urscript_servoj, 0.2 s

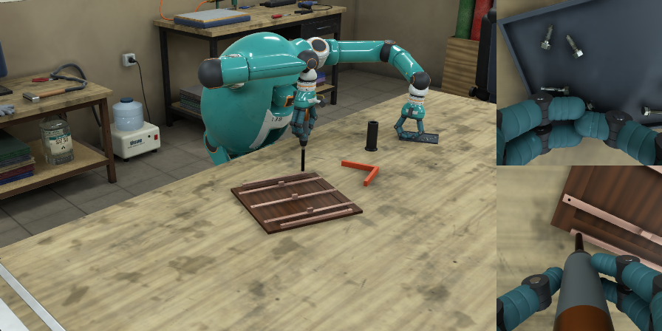R joints 117 83 -72 119 -74 93 -32, 443 -234 165, 0 -2 -100, 9 -100 2, 21, tips 0 -20 145, 12 17 146, -12 19 146. L joints 81 82 -58 100 -85 78 47, 502 324 2, -4 -13 -99, 98 18 -7, 0, tips 0 5 128, 12 -4 129, -12 -5 129. Torso joints 364. Base. Camera 1552 -1543 813, -66 63 -41, 69 72 -1
servoj([2.0378, 1.4562, -1.2523, 2.0840, -1.2999, 1.6224, -0.5520]) # right
rq_move(213) # right
set_thumb([0.000, -0.020, 0.145]) # right
set_index([0.012, 0.017, 0.146]) # right
set_middle([-0.012, 0.019, 0.146]) # right
servoj([1.4063, 1.4397, -1.0172, 1.7432, -1.4819, 1.3592, 0.8189]) # left
rq_move(255) # left
set_thumb([0.000, 0.005, 0.128]) # left
set_index([0.012, -0.004, 0.129]) # left
set_middle([-0.012, -0.005, 0.129]) # left
set_torso([0.364])
set_base([0.000, 0.000, 0.0000])

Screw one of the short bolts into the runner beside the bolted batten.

servoj([2.0382, 1.4539, -1.2525, 2.0788, -1.2995, 1.6247, -0.5545]) # right
rq_move(243) # right
set_thumb([0.000, -0.004, 0.139]) # right
set_index([0.012, 0.007, 0.142]) # right
set_middle([-0.012, 0.005, 0.141]) # right
servoj([1.4039, 1.4389, -1.0182, 1.7413, -1.4814, 1.3570, 0.8167]) # left
set_thumb([0.000, 0.004, 0.128]) # left
set_index([0.012, -0.003, 0.129]) # left
set_middle([-0.012, -0.004, 0.129]) # left
